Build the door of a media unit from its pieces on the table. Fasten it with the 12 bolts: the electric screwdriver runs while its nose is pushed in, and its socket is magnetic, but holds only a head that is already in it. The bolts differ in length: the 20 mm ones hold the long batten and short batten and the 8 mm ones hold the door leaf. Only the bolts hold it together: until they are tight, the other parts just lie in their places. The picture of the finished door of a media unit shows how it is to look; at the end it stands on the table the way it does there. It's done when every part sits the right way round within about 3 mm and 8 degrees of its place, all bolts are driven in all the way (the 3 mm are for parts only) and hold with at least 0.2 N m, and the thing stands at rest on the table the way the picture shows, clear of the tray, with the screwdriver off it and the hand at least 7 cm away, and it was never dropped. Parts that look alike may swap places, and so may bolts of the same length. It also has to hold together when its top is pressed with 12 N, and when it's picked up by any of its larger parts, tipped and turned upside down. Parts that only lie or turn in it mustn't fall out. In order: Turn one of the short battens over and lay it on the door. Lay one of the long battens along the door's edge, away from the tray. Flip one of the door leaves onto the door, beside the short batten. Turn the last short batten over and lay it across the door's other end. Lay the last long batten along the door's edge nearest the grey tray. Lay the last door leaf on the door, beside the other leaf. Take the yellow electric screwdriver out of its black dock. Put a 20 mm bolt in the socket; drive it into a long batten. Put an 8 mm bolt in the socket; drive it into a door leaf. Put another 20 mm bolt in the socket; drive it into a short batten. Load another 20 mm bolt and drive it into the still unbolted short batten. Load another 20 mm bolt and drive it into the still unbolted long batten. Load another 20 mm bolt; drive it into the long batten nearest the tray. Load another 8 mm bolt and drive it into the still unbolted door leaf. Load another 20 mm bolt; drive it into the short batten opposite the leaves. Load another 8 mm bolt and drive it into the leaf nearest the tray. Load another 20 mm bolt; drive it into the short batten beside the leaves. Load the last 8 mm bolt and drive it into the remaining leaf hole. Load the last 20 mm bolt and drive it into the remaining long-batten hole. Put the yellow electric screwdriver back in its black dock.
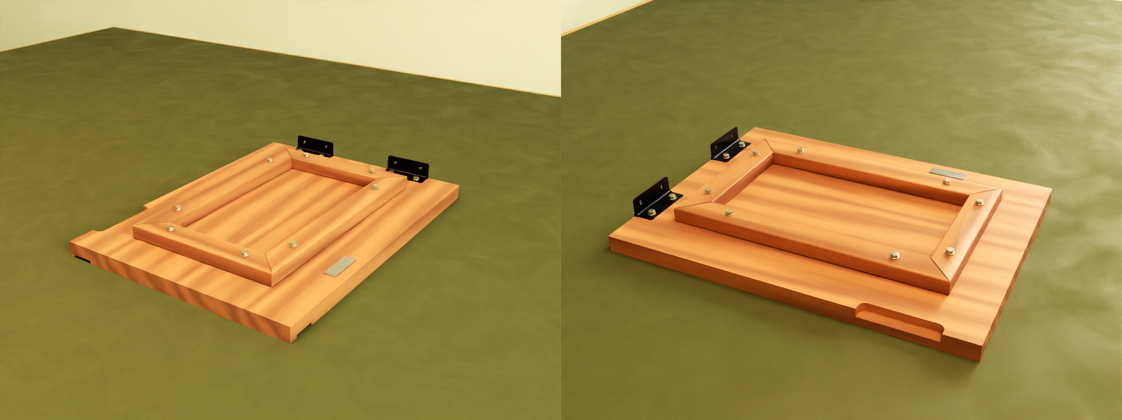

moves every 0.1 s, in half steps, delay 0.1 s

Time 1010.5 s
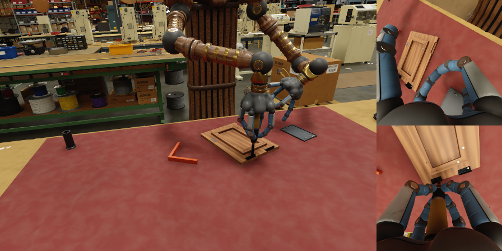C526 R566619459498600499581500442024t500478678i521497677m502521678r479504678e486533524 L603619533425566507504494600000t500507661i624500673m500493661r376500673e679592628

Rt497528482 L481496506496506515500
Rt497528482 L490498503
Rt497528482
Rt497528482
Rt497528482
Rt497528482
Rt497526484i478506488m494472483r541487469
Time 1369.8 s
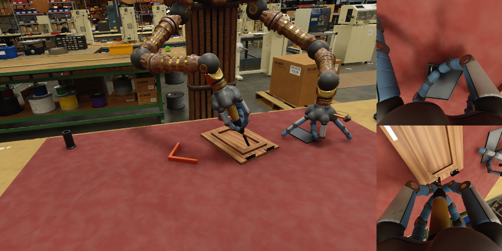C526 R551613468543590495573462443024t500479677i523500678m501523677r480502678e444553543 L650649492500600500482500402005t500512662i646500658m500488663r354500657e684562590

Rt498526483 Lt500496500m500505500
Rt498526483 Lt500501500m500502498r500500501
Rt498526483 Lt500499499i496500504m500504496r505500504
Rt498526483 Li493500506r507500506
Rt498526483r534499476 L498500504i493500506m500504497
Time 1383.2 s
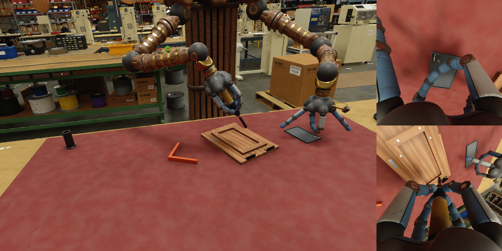C526 R548601493555583493561454436024t500479677i523500678m501522677r480502678e426561559 L649640496500600500481500402006t500513662i646500658m500487663r354500657e688559593

R489474606506506481500t498526483
R489478608508508481500t498526483e464546585
R489478608508508483500t498526483
R486478604508506483500t498526483
R488480598508504483500t498526483
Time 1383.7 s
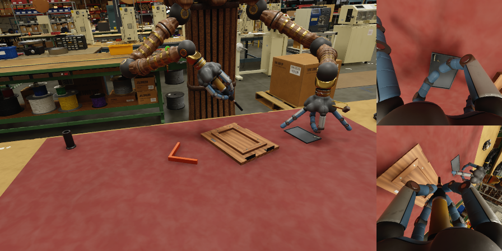C526 R546595519566574491549448430024t500479677i523500678m501522677r480502678e417571579 L649640496500600500481501402006t500513662i646500658m500487663r354500657e688559593

R489482590506504485500t498526483e480532583
R491484576507504487500t498526483
R493488555505502491500t498526483
R496492535503500496500t498526483r535499476
Rt498526483 L500500502
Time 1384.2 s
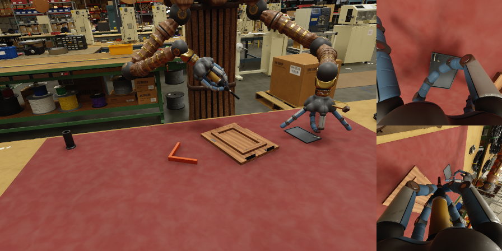C526 R543591538574566491539446426024t500479677i523500678m501522677r480502678e412580602 L649640496500600500481500402006t500513662i646500658m500487663r354500657e688559592

Rt498526483
Rt498526484
Rt498526484
R498496504t498526484
Rt498526483
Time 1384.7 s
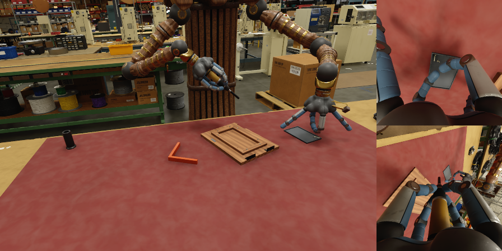C526 R543591539575566492539446425024t500479678i523500678m501522677r480502678e412581603 L649640496500600500481501402006t500513662i646500658m500487663r354500657e688559592

Rt498526483 L500500502
Rt498526483 L500506502
Rt498526483 L500512502
Rt498526483 L500520502
Rt498526483 L500526502
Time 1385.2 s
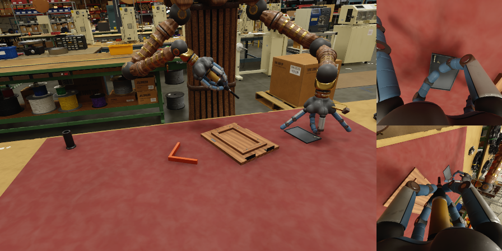C526 R543590539575566492539446425024t500479678i523500678m501522677r480502678e412580603 L649642496500600501481501402006t500513662i646500658m500487663r354500657e688560592

Rt498526483 L500528502
Rt498526483 L498524502
Rt498526483 L498518502
Rt498526483 L500512502
Rt498526483 L500506502498500500500
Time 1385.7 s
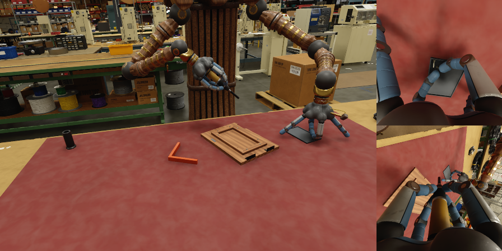C526 R543590539575566492539446425024t500479678i523500678m501522677r480502678e412580603 L649649496500600501481501402006t500513662i646500658m500487663r354500657e686563593

Rt498526483
Rt498526483
Rt498526483
Rt498526483 L500500502
Rt498526483
Rt498526483
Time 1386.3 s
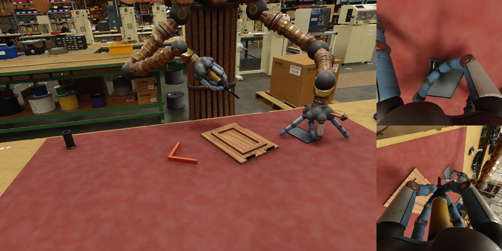C526 R543590539575566492539446425024t500479678i523500678m501522677r480502678e412580603 L649650496500600500481500402006t500513662i646500658m500487663r354500657e686563593

Rt498526483
Rt498526483
Rt498526483
Rt498526483
Rt498526483i464501475
Rt498526483
Rt498526483
Rt498526483m499464476
Rt498526483
Rt498526483 Lt500496500m500504500
Rt498526483 Lm500505500
Rt498526483 Lt500496500
Rt498526483 Lt500496500m500505500
Rt498526483 Lt500499500i499500501m500501499r501500501
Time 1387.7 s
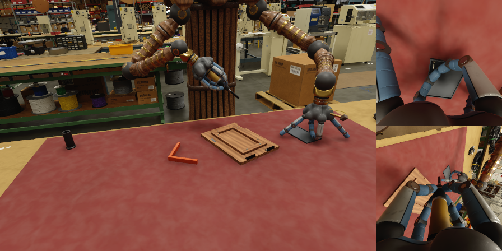C526 R543590539575566492539446425024t500479678i523500678m501522678r480502678e412580603 L649650496500600500481500402000t500509663i646500658m500491663r354500657e686563593

Rt498526483 Li498500502m500502499r502500502
Rt498526483 Lt500499499r503500502
Rt498526483 Li498500502r503500502
Rt498526483
Rt498526483 Lr502500502
Rt498526483 Lm500502499
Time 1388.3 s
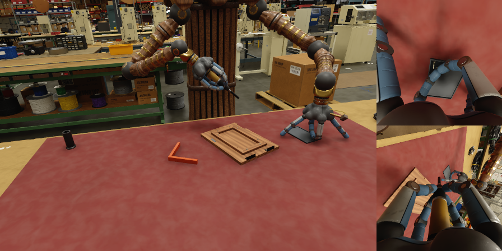C526 R543590539575566492539446425024t500479678i523500678m501522678r480502678e412580603 L649650496500600500481500402000t500508663i643500660m500492663r358500660e686563593

Rt498526483 Lt500497498i498500502m500505497r506500504
Rt498526483i464500475 Li495500504r507500505
Rt498526483 Li493500505r508500506
Rt498526483 Li494500505r507500505
Rt498526483 L498496502i493500505r508500505
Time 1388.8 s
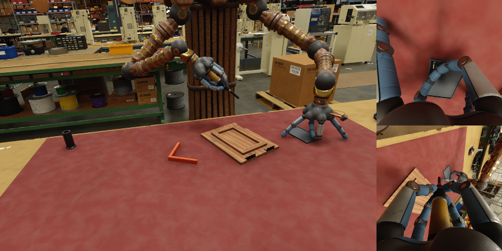C526 R543590539575566492539446425024t500479678i523500678m501522678r480502678e412580603 L649650496500600500481500402000t500508663i638500664m500493663r365500666e686563593

Rt498526483 L498494502i493500505r507500505
Rt498526483 L500486502i497500502r508500505
Rt498526483 L502476502i497500502
Rt498526483 L500466500i497500502r503500501
Rt498526483 L500462500r502500501
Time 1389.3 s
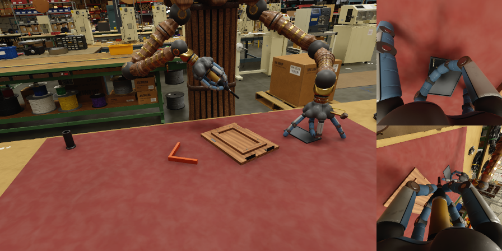C526 R543590539575566492539446425024t500479678i523500678m501522678r480502678e412580603 L649647496500600500481500402000t500508663i631500669m500493663r375500672e687562593

Rt498526483 L500466502
Rt498526483 L500476502
Rt498526483 L500486502
Rt498526483
Rt498526483
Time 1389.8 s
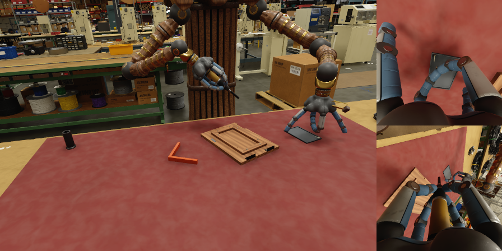C526 R543590539575566492539446425024t500479678i523500678m501522678r480502678e412580603 L649640496500600500481500402000t500508663i629500671m500493663r376500673e688560593

Rt498526483
Rt498526483
Rt498526483
Rt498526483
Rt498526483
Rt498526483
Rt498526483
Rt498526483
Rt498526483
Rt498526483
Rt498526483
Rt498526483
Rt498526483
Rt498526483
Rt498526483
Rt498526483m500465476
Rt498526483
Rt498526483
Rt498526483
Rt498526483
Rt498526483
Rt498526483
Rt498526483
Rt498526483
Rt498526483
Rt498526483
Rt498526483
Rt498526483
Rt498526483
Rt498526482
Rt498526482
Rt498526483
Rt498526483
Rt498526483
Rt498526483
Rt498526483
Rt498526483
Rt498526483
Rt498526483
Rt498526483
Rt498526483
Rt498526483
Rt498526483
Rt498526483
Rt498526483
Rt498526483
Rt498526483
Rt498526483
Rt498526483
Rt498526483 Lt500496497
Rt498526483 L500496502
Rt498526483 L500488502
Rt498526483 L498476504500496500500
Rt498526483 L497464504502492502500
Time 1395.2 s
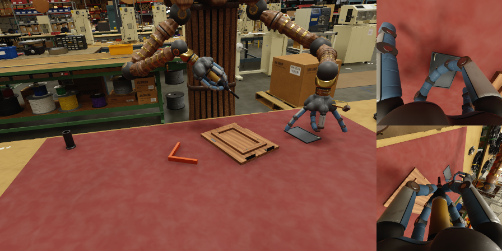C526 R543590539575566492539446425024t500479678i523500678m501522678r480502678e412580603 L649638496500600500482500402000t500508663i629500671m500493663r376500673e688559593

Rt498526483 L491452507505482505500
Rt498526483 L484442514505468509500e503488496
Rt498526483 L476444521509456511500
Rt498526483 L471454526514444514500
Rt498526483 L463468529516436516500
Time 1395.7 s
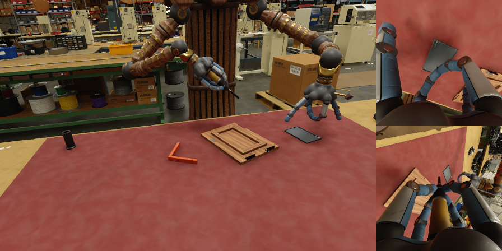C526 R543590539575566492539446425024t500479678i523500678m501522678r480502678e412580603 L645625500492600504510505401000t500508663i629500671m500493663r376500673e690557593

Rt498526483 L461480531520432516500
Rt498526483 L459492531524432515500m501503498e483532506
Rt498526483 L459498531526434513500
Rt498526483 L461498531528434513500
Rt498526483 L461498531530436513500e483530510
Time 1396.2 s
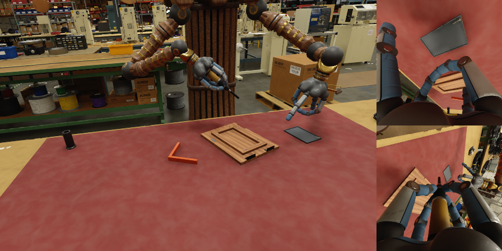C526 R543590539575566492539446425024t500479678i523500678m501522678r480502678e412580603 L633621508473596513565528429000t500508663i629500671m500493663r376500673e687566597

Rt498526483 L463500531531438510500e499508506
Rt498526483 L465500528533438508500e501506506
Rt498526483 L465500528537438508500
Rt498526483 L462502533539440507500
Rt498526483 L462502533541442507500e484528514
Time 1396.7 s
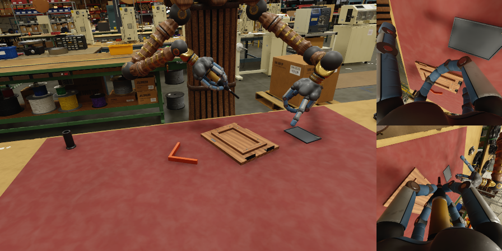C526 R543590539575566492539446425024t500479678i523500678m501522678r480502678e412581603 L623621516456587520588547490000t500508663i629500671m500493663r376500673e684572600

Rt498526483 L464500533543444507500e501506510
Rt498526483 L465498530545444505500e503502510
R500498502t498526483 L465498528549446502500
Rt498526483 L463496529551448504500
Rt498526483 L463494529551450504500e483524512
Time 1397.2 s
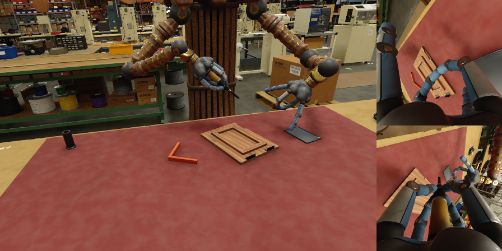C526 R543590539575566492539446425024t500479678i523500678m501522678r480502678e412580603 L612621524440575527574540554000t500508663i629500671m500493663r376500673e683577605

Rt498526483 L463492531553452502500
Rt498526483 L461492531554454499500
Rt498526483 L463494531552460500500
Rt498526483 L469494526548466500500
Rt498526483 L476494521538472501500m500503498e491514511
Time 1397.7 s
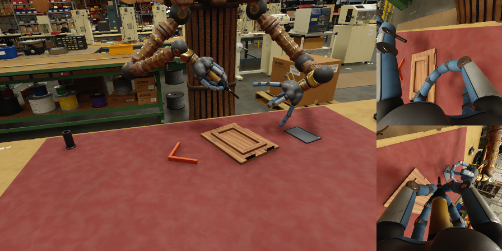C526 R543591539575566492539446425024t500479678i523500678m501522678r480502678e412580603 L600619532426559532539498592000t500507663i629500671m500493663r376500673e677586611

Rt498526483 L486494516526482501500
Rt498526483 L491496511516490500500
Rt498526483
Rt498526483
Rt498526483 L500498502500500502500
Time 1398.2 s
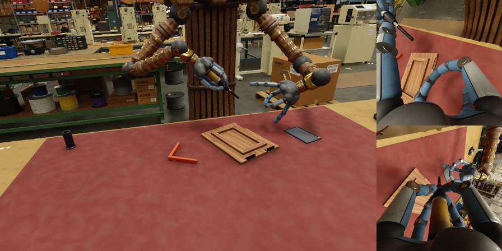C526 R543591539575566492539446425024t500479678i523500678m501522678r480502678e412580603 L598618534423554533530485594000t500507663i629500671m500493663r376500673e677587613

Rt498526483
Rt498526483
Rt498526483
Rt498526483
Rt498526483
Rt498526483
Rt498526483
Rt498526483
Rt498526483
Rt498526483i465500476
Rt498526483
Rt498526483
Rt498526483
Rt498526483
Rt498526483
Rt498526483
Rt498526483
Rt498526483
Rt498526483m499464476
Rt498526483
Rt498526483
Rt498526483
Rt498526483
Rt498526483
Rt498526483
Rt498526483
Rt498526483
Rt498526483
Rt498526483
Rt498526483r535498476 L500498504496496500500
R504498503t498526483 L500498504492490499500
R516496502t498526483 L503498506488484499500
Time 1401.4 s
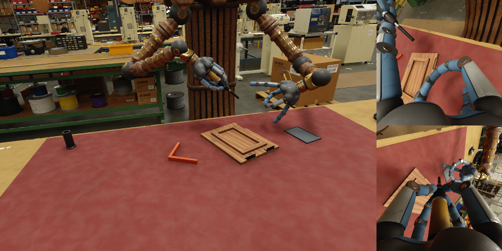C526 R543591539575566492539446425024t500479678i523500678m501522678r480502678e412580603 L598618534422554531529486595000t500507663i629500671m500493663r376500673e676588614

R532494500t498526483 L503500508486480502500
R548496498t498526483 L503500506488480503500
R560498499t498526483 L500498504490484501500
R566498496t498526483 L500498504492490501500
R568498496t498526483
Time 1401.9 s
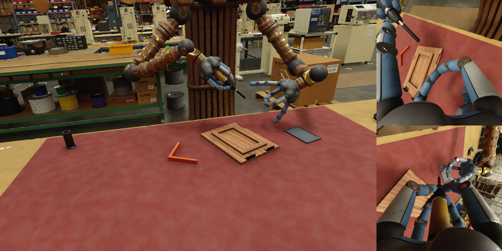C526 R553590539575566492540447425024t500479678i523500678m501522678r480502678e418583594 L598618535418556512513497599000t500507663i629500671m500493663r376500673e674595627

R558498497t498526483 L500498502500500500500
R546496496498500500500t498526483
R530496498t498526483r535499476
R518498502t498526483
R508498503t498526483
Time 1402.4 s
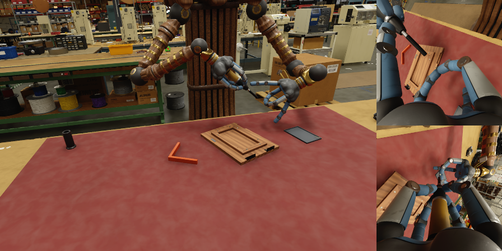C526 R568591537574567492540447426024t500479678i523500678m501522678r480502678e429585583 L598618534418556510511498599000t500507663i629500671m500493663r376500673e673596629

R502496502t498526483
Rt498526483
Rt498526483
Rt498526483
Rt498526483
Rt498526482m499464475
Rt498526482
Rt498526482
Rt498526483
Rt498526483
Rt498526483
Rt498526483
Rt498526483
Rt498526482
Rt498526482
